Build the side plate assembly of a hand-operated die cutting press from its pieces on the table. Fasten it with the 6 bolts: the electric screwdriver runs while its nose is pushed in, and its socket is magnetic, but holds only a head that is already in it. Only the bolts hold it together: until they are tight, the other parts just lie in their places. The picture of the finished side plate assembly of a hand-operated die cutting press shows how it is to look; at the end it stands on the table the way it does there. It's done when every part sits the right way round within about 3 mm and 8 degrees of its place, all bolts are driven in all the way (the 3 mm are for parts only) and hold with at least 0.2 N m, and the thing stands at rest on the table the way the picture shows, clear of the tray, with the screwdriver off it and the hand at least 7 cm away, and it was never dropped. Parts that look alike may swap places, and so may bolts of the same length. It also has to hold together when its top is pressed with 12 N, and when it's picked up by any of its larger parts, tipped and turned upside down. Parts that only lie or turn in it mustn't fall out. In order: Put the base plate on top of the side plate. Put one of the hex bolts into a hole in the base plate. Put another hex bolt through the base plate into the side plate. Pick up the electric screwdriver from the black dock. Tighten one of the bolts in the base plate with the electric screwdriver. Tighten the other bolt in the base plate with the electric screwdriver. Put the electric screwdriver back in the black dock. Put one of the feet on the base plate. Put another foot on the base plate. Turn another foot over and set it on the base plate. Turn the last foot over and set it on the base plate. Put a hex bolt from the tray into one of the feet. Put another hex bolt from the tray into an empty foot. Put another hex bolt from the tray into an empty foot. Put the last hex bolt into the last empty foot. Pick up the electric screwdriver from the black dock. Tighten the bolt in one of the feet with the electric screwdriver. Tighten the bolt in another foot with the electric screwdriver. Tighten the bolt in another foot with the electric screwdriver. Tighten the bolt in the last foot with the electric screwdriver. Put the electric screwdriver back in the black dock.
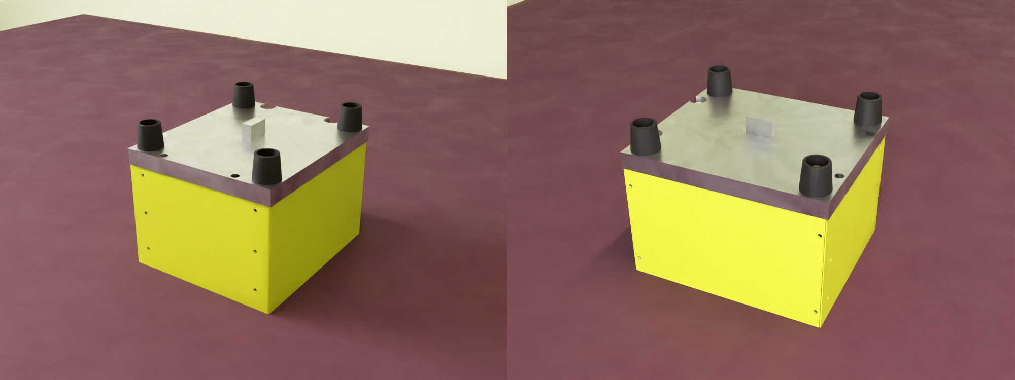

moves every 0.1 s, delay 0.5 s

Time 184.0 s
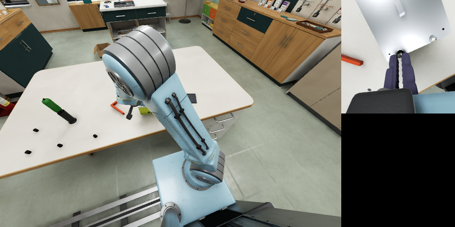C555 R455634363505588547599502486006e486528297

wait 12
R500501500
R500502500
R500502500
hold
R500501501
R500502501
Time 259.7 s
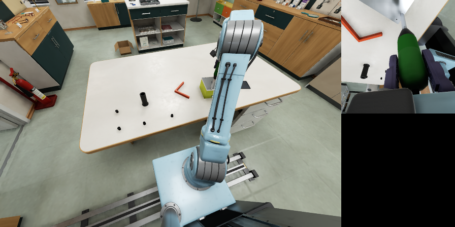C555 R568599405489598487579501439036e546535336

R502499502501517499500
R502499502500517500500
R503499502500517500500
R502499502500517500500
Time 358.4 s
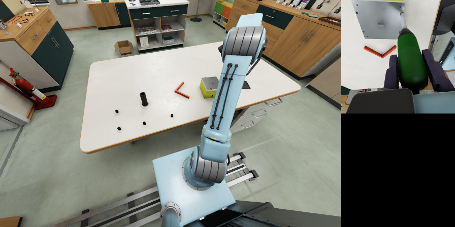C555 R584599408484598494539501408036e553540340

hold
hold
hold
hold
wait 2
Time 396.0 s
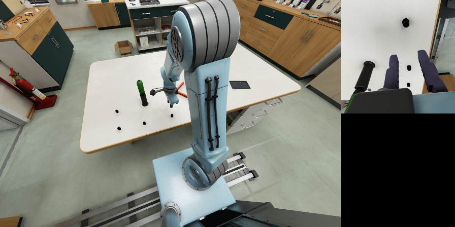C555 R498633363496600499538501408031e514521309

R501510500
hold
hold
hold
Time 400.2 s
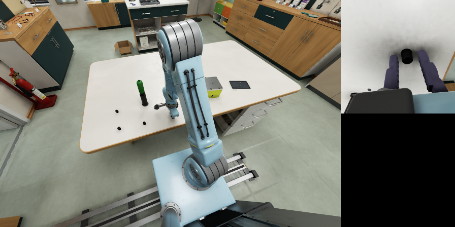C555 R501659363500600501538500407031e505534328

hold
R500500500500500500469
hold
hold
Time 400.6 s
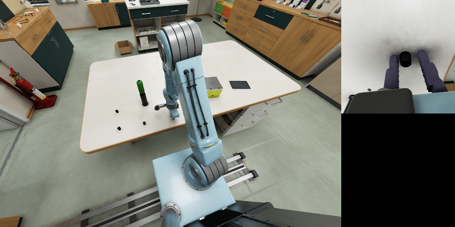C555 R501660362500600500538500407031e506534329

hold
hold
hold
hold
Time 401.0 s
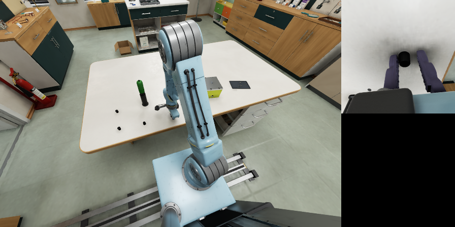C555 R501660362500600501538501407022e506534329

hold
hold
hold
hold
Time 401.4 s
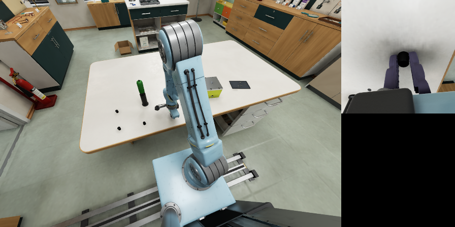C555 R501660362500600501538500407017e506534329

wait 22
R500498501
R502491502
R508485505
R517481511500499500500
R526480519500498500500
R534481524500497500500
R538483527501496500500e529496504
R539484527501496500500
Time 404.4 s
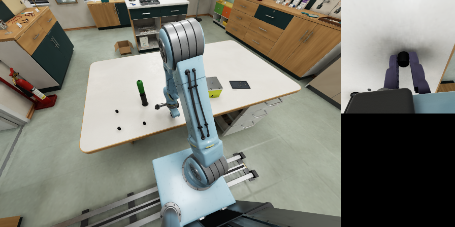C555 R502657362500600501538501407017e506533328

R541484528501496500500
R542484527501495500500
R542485527501496500500
R542485527501496500500
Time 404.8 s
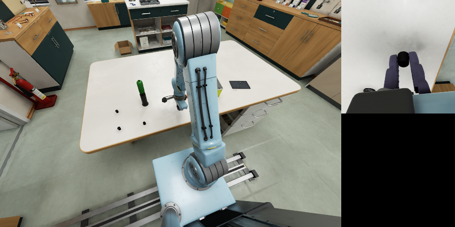C555 R515649371500600501541501409017e514530326

R541485528500496500500
R540484527500496500500
R539485527501496500500
R535487524501496500500
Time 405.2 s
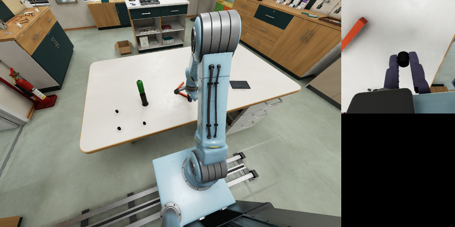C555 R533642383499600502548502412017e526529328

R531492521501497500500
R526498518
R519505513
R509509507
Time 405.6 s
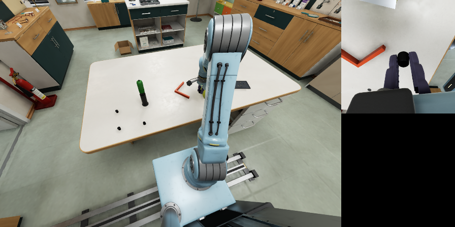C555 R551634395499600502553503415017e535531332

R503509502
hold
hold
hold
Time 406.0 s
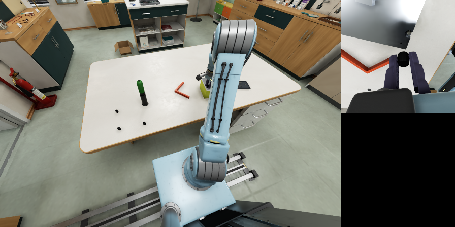C555 R564632404499600503556504417017e542535337

hold
hold
hold
hold
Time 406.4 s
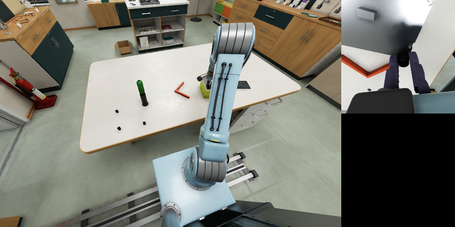C555 R565635405499600504556504417017e544537340

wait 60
R500501500
R499502501499500500500
R499503501
R500504501
R500504500
R500503501
hold
hold
hold
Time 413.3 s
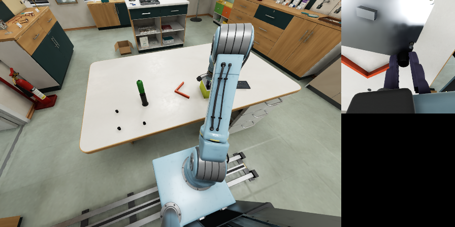C555 R565636405499600503556503417017e544538340

hold
hold
hold
hold
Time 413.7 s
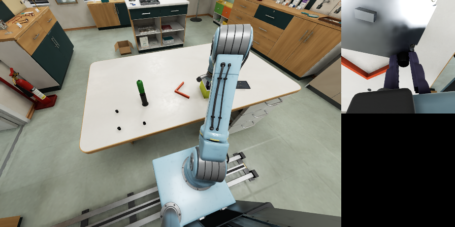C555 R565637405499600503556503417017e544539341

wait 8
R500500500500500500515
R500500500500500500507
hold
hold
hold
hold
hold
hold
hold
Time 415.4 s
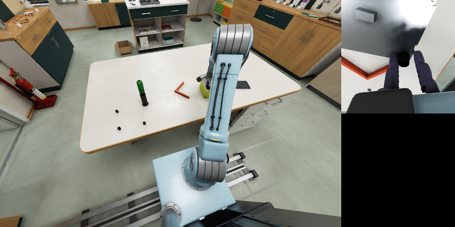C555 R565637405499600503556503417024e544539341

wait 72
R498493500
R496485500
R485481495
R472482488500500500506
R461488481
R456498477
R453506476499500500500
R452508475
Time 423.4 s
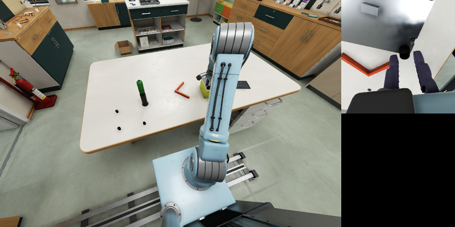C555 R564632405499600503556503417024e543537340

R451510473
R451511473
R452512474
R452511473499500500500
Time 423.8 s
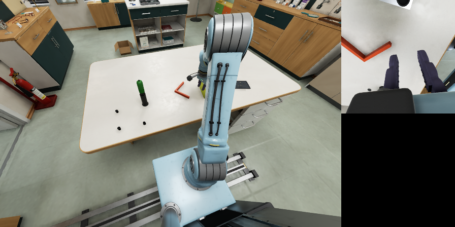C555 R546629397499600503556503417030e535531331

R453510473
R454510475
R453510476
R452510475
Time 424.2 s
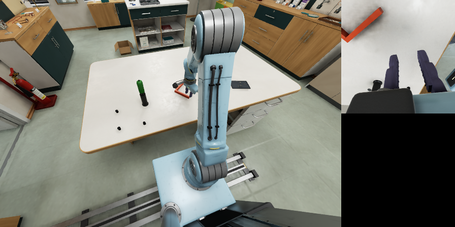C555 R524634385499600502556503417030e526527325

R453509475499500500500
R452509475
R453509477
R453509476
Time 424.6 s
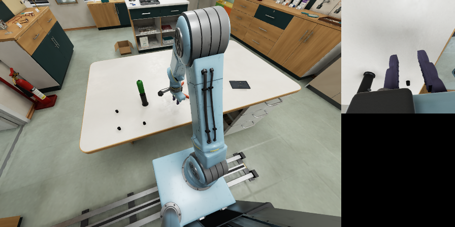C555 R504638374499600502556502417030e516526320

R453510475
R454511475e474508494
R460512479
R469514485
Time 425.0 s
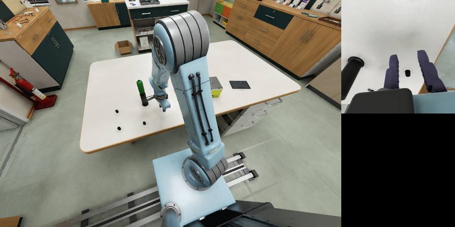C555 R483643363499600501556501417030e505527317

R480516490499500500500
R491515495
R497510498
hold
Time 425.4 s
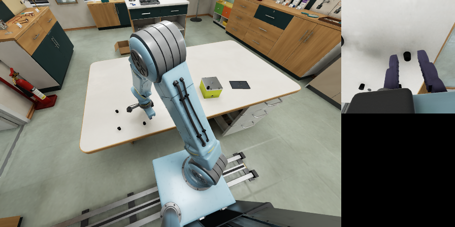C555 R462648352499600501556501417030e493531313

hold
R500500500
hold
hold
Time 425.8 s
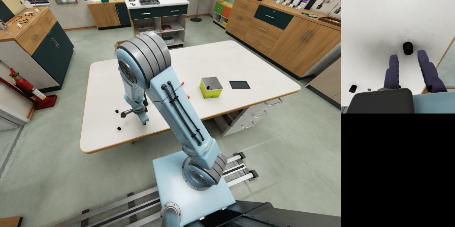C555 R455654348499600500556500417030e485535313

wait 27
R501502500
R502507499
R502510499
R501510499
R501509499
R501507499
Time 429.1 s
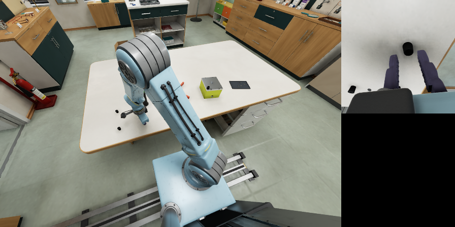C555 R455655348499600500556500417030e484536313

R501505498
R501502497
R501500497
hold
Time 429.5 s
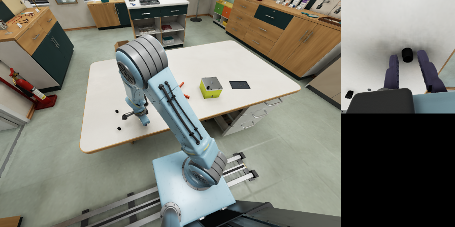C555 R455659348499600500556500417030e483537315

hold
R500500500500499500470
hold
hold
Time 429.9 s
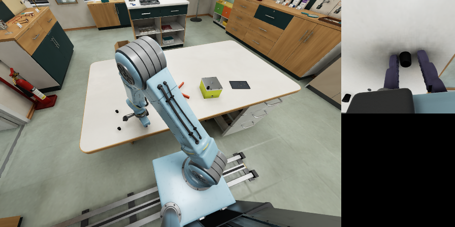C555 R456660347499600500556500417030e482539316

hold
hold
hold
hold
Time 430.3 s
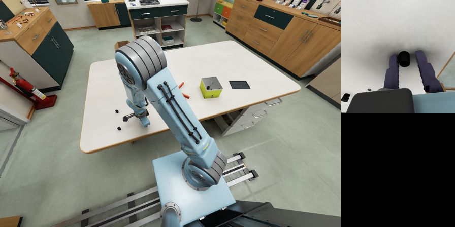C555 R456660346499600500556500417020e482538316

hold
hold
hold
hold
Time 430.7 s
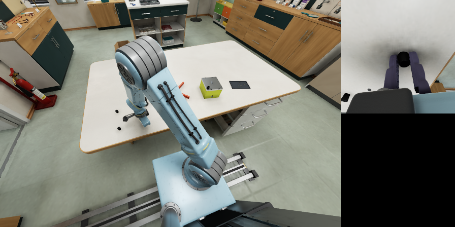C555 R456660346499600500556500417017e482538316

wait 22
R501498501
R503492502
R507485505
R518482514
R529483524
R538486531
R542489533
R542491535499501499500
R542491536
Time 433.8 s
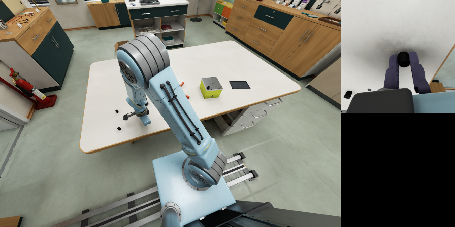C555 R457657348499600500556500417017e485536315

R542491535
R541491534
R541490533
R542490534499500499500
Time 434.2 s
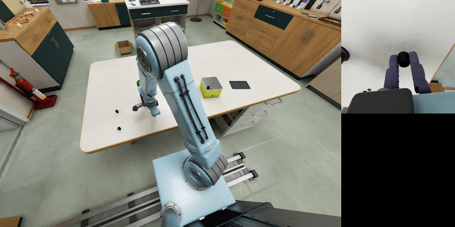C555 R473650360499600500556500417017e496532319

R542490534
R542491535
R541491535500500500500e524508517
R540491535499500500500
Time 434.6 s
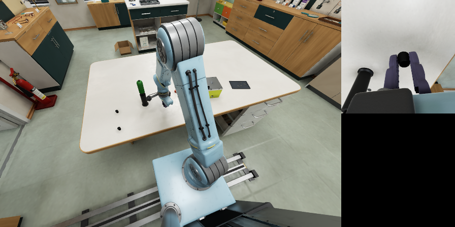C555 R491646375500600499556499417017e507532327

R541491535
R541491533
R541491533
R542491535
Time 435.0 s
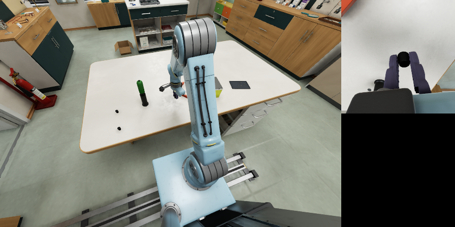C555 R510642390501600498556498417017e516534333

R543491535499500499500
R543490535
R541491533
R536494528
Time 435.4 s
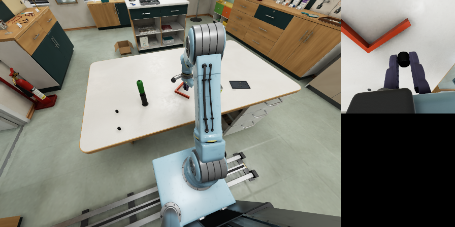C555 R528637406500600497556497417017e526539341

R531499524
R522505518
R513509511
R506511505500500500500
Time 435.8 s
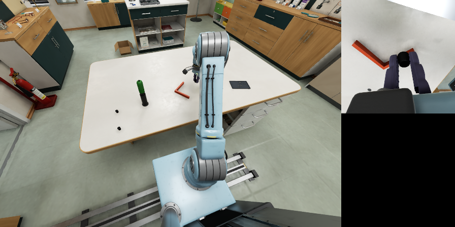C555 R547633421501600496556496417017e535547350

hold
hold
R499500500
hold
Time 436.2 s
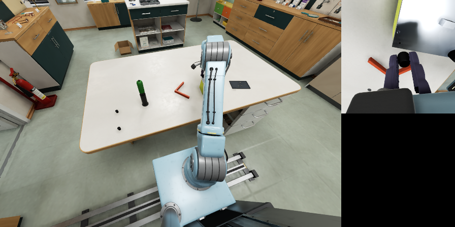C555 R560632432501600496556496417017e542557358

hold
hold
hold
hold
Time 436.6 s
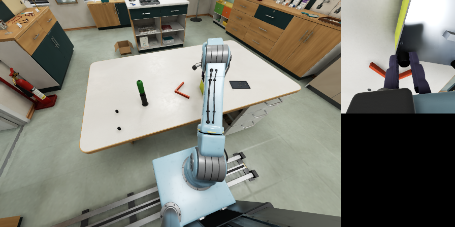C555 R562635433501600496556496417017e544560359

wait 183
R500501500
R500502500
R500504500
R500504500
R500504500
hold
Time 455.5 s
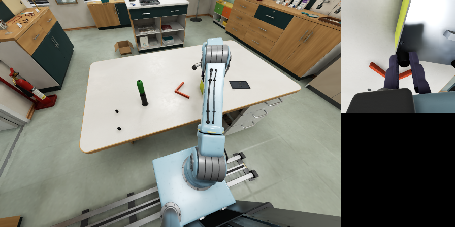C555 R562635433501600496556496417017e543560359

R500501500
hold
hold
hold
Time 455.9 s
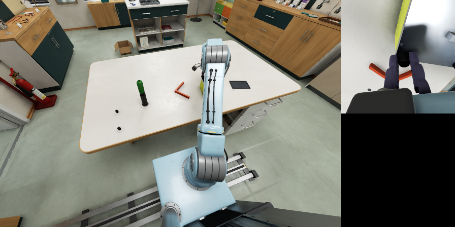C555 R562637433501600496556496417017e543560360

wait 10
R500500500500500500514
R500500500500500500507
hold
hold
hold
hold
hold
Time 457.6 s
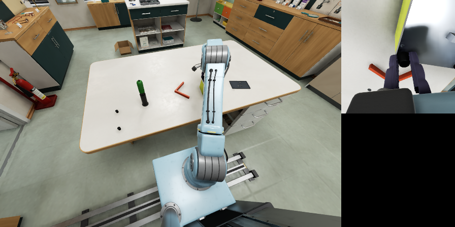C555 R562637433501600496556496417020e543560360

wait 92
R500499500
R497493500
R493486498
R481487488501499500500
R468494478501497499506
R459498473501495498500
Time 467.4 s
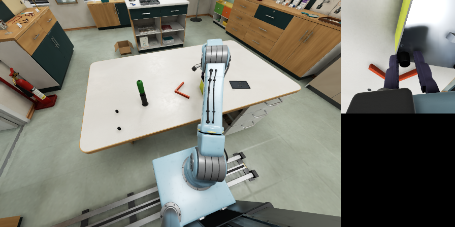C555 R562637433501600496556496417024e543560360

R455503471502493497500
R455505471504491496500
R454505470504490496500
R454505469504489496500
